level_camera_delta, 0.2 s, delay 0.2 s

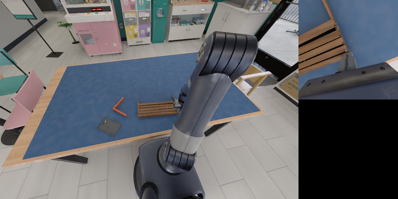R 221 647 378, 0 100 0, 100 0 -1, 6. Base. Camera 687, 0 80 60, 100 0 0

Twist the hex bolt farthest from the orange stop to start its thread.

R497501501499561500497 B500500500
